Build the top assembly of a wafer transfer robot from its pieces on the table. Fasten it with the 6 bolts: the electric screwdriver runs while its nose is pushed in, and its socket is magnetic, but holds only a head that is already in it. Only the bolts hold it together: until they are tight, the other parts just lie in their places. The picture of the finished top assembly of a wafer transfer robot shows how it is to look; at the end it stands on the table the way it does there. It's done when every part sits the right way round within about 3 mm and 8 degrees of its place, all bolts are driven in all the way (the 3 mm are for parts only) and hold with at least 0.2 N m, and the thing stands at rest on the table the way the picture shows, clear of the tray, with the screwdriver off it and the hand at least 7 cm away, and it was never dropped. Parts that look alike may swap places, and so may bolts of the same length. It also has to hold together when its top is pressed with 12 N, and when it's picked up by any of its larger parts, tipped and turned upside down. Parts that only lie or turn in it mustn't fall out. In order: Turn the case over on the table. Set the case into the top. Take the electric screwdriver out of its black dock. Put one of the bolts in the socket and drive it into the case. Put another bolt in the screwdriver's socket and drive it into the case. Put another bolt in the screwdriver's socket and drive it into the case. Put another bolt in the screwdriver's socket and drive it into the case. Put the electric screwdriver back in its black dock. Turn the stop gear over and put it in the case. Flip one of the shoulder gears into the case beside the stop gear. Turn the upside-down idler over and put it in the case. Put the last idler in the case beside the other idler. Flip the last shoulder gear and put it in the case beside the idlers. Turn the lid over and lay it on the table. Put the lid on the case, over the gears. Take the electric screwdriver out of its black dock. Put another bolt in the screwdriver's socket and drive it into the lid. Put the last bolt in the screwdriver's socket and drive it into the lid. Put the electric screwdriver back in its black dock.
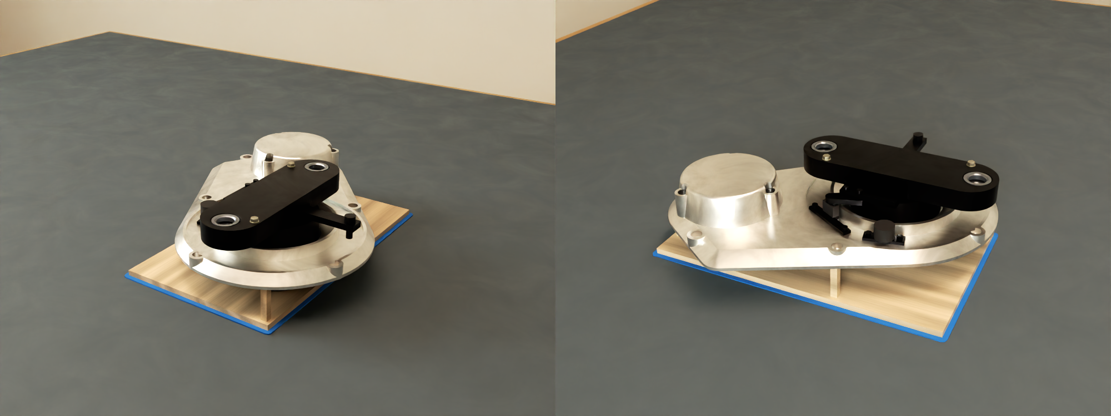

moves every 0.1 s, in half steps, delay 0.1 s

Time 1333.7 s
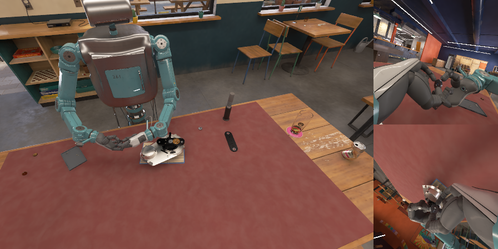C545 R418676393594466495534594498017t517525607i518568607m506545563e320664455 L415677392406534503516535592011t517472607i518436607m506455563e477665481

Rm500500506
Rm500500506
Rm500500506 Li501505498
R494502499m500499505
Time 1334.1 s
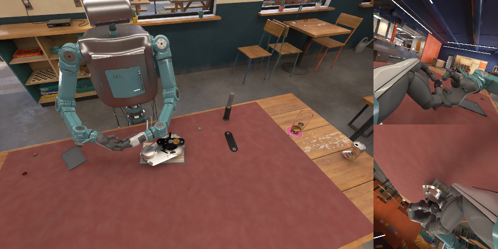C545 R418676393594466495534594498021t516522606i517572607m506544570e320664455 L415677392406534503516535592011t517472607i518436607m506455563e477665481

R486506501
R474510502
R468512501
R476508500
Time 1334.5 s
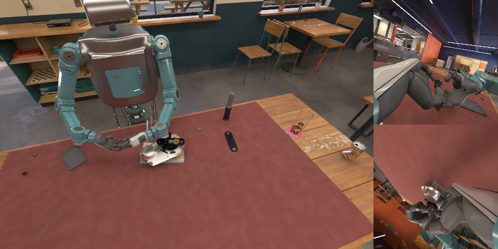C545 R414677394594466495534594498021t516522606i517572607m506544574e318664456 L415677392406534503516535592011t517471607i518436607m506455563e477665481

R490504501
hold
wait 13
Lt500494497
hold
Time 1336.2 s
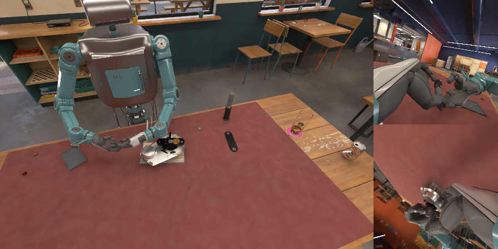C545 R412678394594466495534594498021t516522606i517572607m506544574e317664457 L415677392406534503516535592011t517471607i518436607m506455563e477665481

hold
hold
Lt500495498
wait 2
Li500505498
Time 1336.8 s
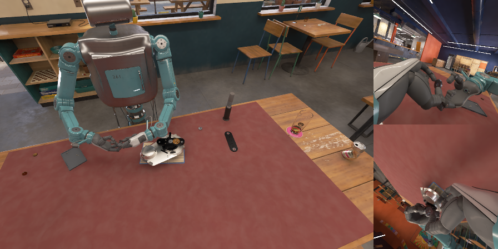C545 R412678394594466495534594498021t516522606i517572607m506544574e317664457 L415677392406534503516535592011t517471607i518436608m506455563e477665481

hold
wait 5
Li501504498
hold
hold
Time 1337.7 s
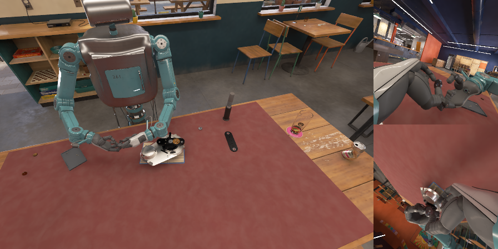C545 R412678394594466495534594498021t516522606i517572607m506544574e317664457 L415677392406534503516535592011t517471607i518436608m506455563e477665481

hold
hold
Li501505498
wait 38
Li500504498
hold
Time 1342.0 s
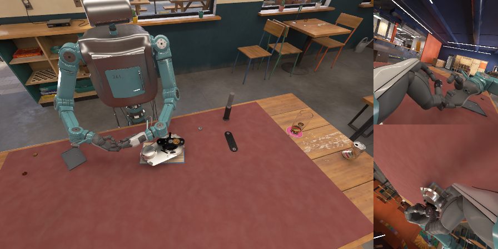C545 R412678394594466495534594498021t516522606i517572607m506544574e317664457 L415677392406534503516535592011t517471607i518436608m506455563e477665481

hold
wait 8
Lt500495497
hold
Li501505498
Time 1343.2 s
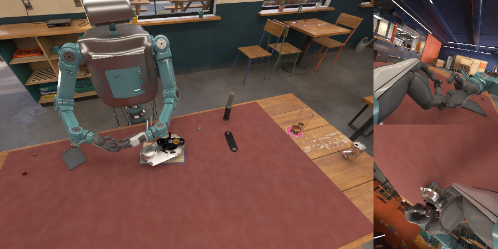C545 R412678394594466495534594498021t516522606i517572607m506544574e317664457 L415677392406534503516535592011t517471607i518436608m506455563e477665481

hold
Lt500495498
hold
hold
hold
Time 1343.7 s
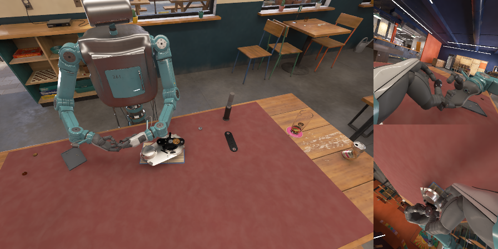C545 R412678394594466495534594498021t516522606i517572607m506544574e317664457 L415677392406534503516535592011t517471606i518435608m506455563e477665481

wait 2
R498500500
R490502499500498500500 L514498501498502496500i501506498
R478502498498498502500 L534494505497502490500e538492501
R468502497494496501500 L554490507496504480500i501506497
R464502497490494503500 L564490507494504471500
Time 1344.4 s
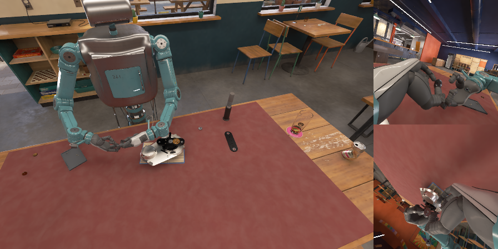C545 R409678393594466496534594498021t516522606i517572607m506544574e316663457 L418677392407538504518536592011t517471606i518435608m506455563e480664482

R462502497486492505500 L571494510493506465500
R458500496481490506500 L577496515491506463500
R454500498479490506500 L581498517491506463500
R452498500479490506500 L579500517491508463500
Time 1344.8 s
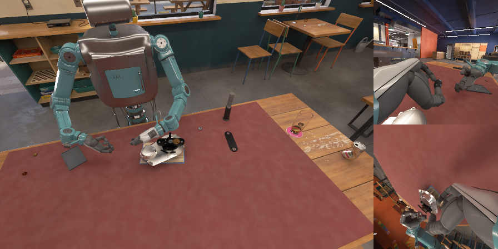C545 R401679393595469504531594490021t516522606i517572607m506544574e311661457 L434676395419559504530535589011t517471607i518436608m506455563e494659483

R450494502479488508500 L577502515493508461500
R450490502477488508500 L577504515493506461500
R451490504477488506500 L577506515491506463500
R451492504479488506500 L577508515491508463500
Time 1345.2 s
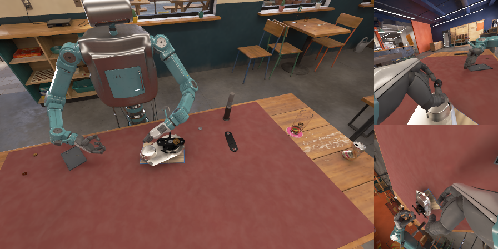C545 R391678394596476516527594478021t516522606i517572607m506544574e306657457 L451678398439579504543529585011t517471607i518436608m506455563e506653485

R450492504479488506500 L575510514491508461500
R450490502479488506500 L573512516491506461500
R451490504479488506500 L573514516491506463500
R453490506479490506500 L573516516493506463500
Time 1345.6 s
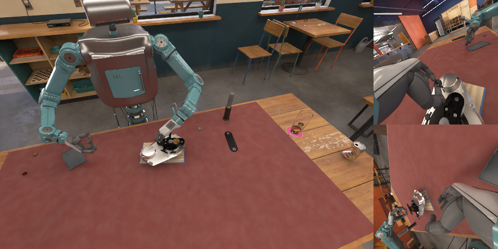C545 R380676395595484528526590466021t516522606i517572607m506544574e300654458 L468680401463593500554521581011t517471607i518436608m506455563e514647489

R453488506479490506500 L573518518493506461500
R455488504481490506500 L573522520491506461500
R461490505483490507500 L565526520491506463500
R470492503486492505500 L555528517493506467500
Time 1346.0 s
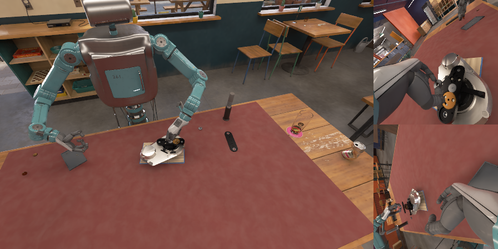C545 R370674396593493536524586454021t516522606i517572607m506544574e295649459 L485684405490599495562510578011t517471607i518436608m506455563e520642494

R476494504490494503500 L541528512496504476500
R482496502492496501500 L530528507497502484500
R490498501 L518520504
hold
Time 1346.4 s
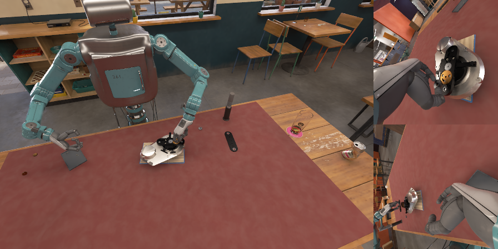C545 R364673397591499541524582448021t516522606i517572607m506544574e293647460 L495690407508599492565501576011t517471607i518436608m506455563e523641498

hold
R500500500500498502500
hold
R500500500500500500500
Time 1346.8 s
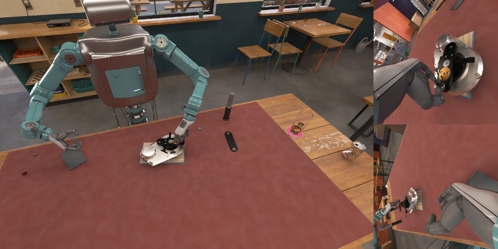C545 R364673397591499542524582448021t516522606i517572607m506544574e292647460 L496691408509599491566500576011t517471607i518436608m506455563e523641498

hold
hold
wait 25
Lt499494497
hold
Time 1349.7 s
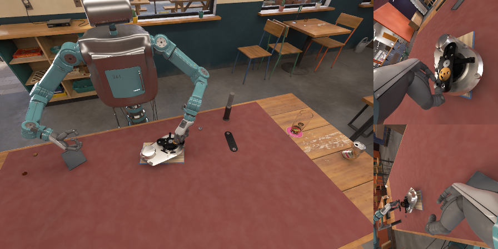C545 R364673397591499542524582448021t516522606i517572607m506544574e292647460 L496691408509599492565500576011t517471607i518436608m506455563e523641498

hold
hold
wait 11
Lt501495498
hold
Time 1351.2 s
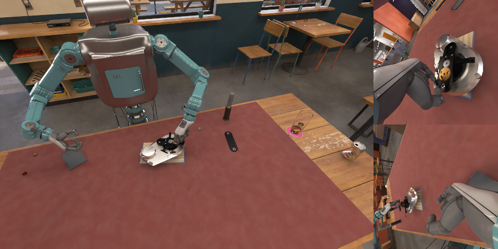C545 R364673397591499542524582448021t516522606i517572607m506544574e292647460 L496691408509599492566500576011t516471607i518435608m506455563e523641498

hold
hold
hold
hold
hold
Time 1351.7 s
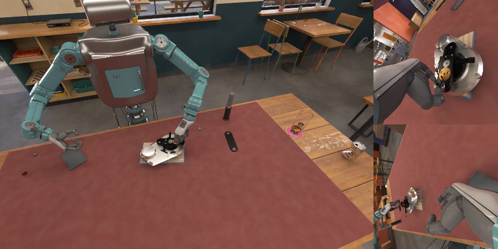C545 R364673397591499542524582448021t516522606i517572607m506544574e292647460 L496691408509599492566500576011t517471607i518436608m506455563e523641498

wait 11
L500502502502502504500
L500506504503502510500
L502508502503502510500
L502508502503502508500
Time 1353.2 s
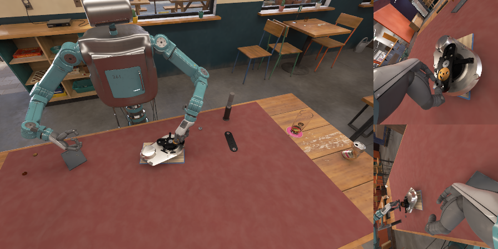C545 R364673397591499542524582448021t516522606i517572607m506544574e292647460 L496692408505600493566502575011t517471607i518436608m506455563e522641498

hold
L500502500
hold
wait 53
L498500500500498500500
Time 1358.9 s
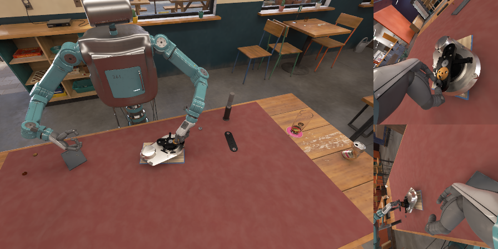C545 R364673397591499542524582448021t516522606i517572607m506544574e292647460 L496693408502600494567503574011t517471607i518436608m506455563e522642498

L498500500500496500500
hold
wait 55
L500500500500502500500
L500502500
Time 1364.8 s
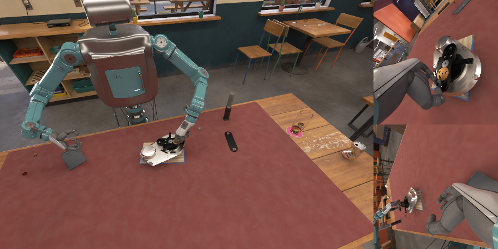C545 R364673397591499542524582448021t516522606i517572607m506544574e292647460 L495693408502600494565503576011t517471607i518436608m506455563e522642498

L500502500500502500500
hold
hold
L500502500
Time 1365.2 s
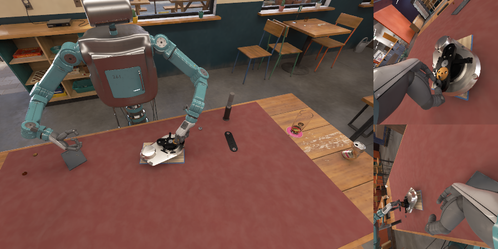C545 R364673397591499542524582448021t516522606i517572607m506544574e292647460 L495693408502600494566503575011t517471607i518436608m506455563e522642498

hold
L500502500500498500500
L502502500500494500500
hold
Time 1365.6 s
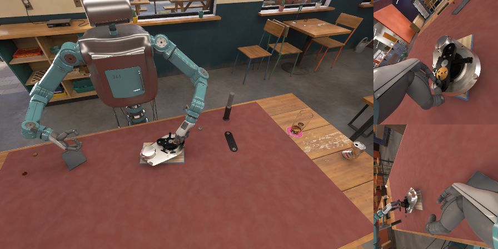C545 R364673397591499542524582448021t516522606i517572607m506544574e292647460 L495694408502600494566503575011t517471607i518436608m506455563e522642498

L500502500
L500502502500504500500
L498502500500508500500
L500502500500510500500t500494498i501506498
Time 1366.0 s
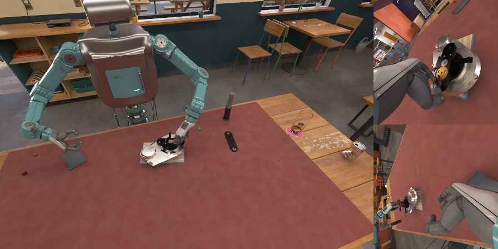C545 R364673397591499542524582448021t516522606i517572607m506544574e292647460 L496694408502600494566503575010t517470606i518436607m506455563e522642498

Lt501495498
Lt501497499i500502500
L500500500i500502500
Lt500498500i500502500
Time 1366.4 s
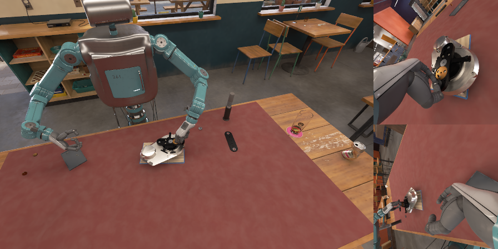C545 R364673397591499542524582448021t516522606i517572607m506544574e292647460 L496694408502600494568503573000t518464604i519442605m506455563e522642497

Lt500498500i500502500
Lt500497500i500503500
hold
Lt500497500i500503500
hold
Lt500497500i500502500
Lt500497499i500503499
hold
Li500502499
Lt500503502i500497501m500501503
Lt499510502i498489502m500503506
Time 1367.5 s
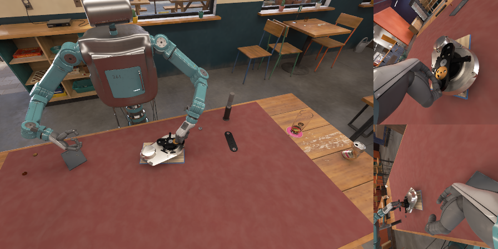C545 R364673397591499542524582448021t516522606i517572607m506544574e292647460 L496694408502600494568503573000t518459604i519447606m506455562e522642497

Lt499515502i498486502m500501507
Li498487501m500500506
Lt500509502m500500506
Lt500504500m500500505
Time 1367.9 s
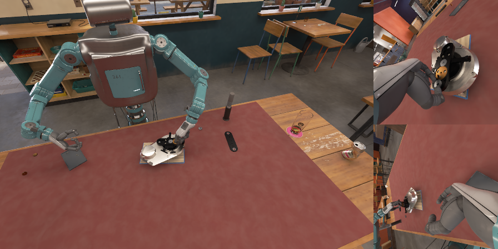C545 R364673397591499542524582448021t516522606i517572607m506544574e292647460 L496694408502600494568503573011t517472606i517434608m506456569e522642497

hold
Lt500503499i500498500
Li500498500
Li500498500
hold
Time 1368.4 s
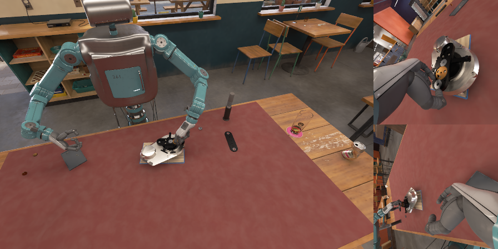C545 R364673397591499542524582448021t516522606i517572607m506544574e292647460 L496694408502600494568503573019t517477606i517429608m506456574e522642497

Lt500501500i500499500
L500496500
L500490500
L500484500
L500484500
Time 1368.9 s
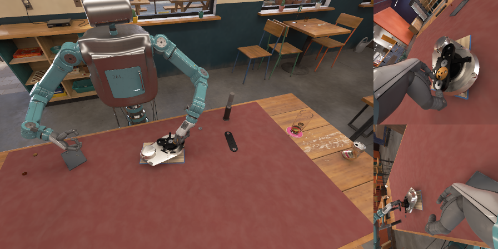C545 R364673397591499542524582448021t516522606i517572607m506544574e292647460 L496693409502600494568503573021t517478606i517428608m506456574e522642497

L500490500
hold
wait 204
L500496500
L500484500
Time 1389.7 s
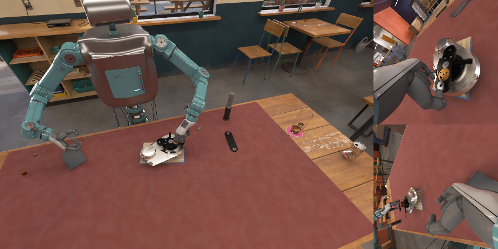C545 R364673397591499542524582448021t516522606i517572607m506544574e292647460 L496691409502600494568503573021t517478606i517428608m506456574e522641498

L500472498
L500466498
L500466500
L500478500
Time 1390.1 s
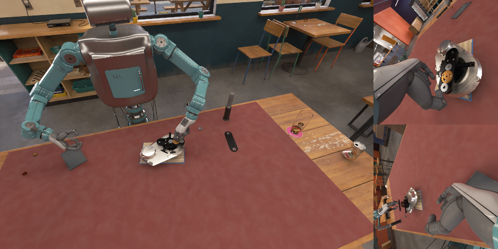C545 R364673397591499542524582448021t516522606i517572607m506544574e292647460 L495687408502600494568503573021t517478606i517428608m506456574e524640497

hold
hold
hold
hold
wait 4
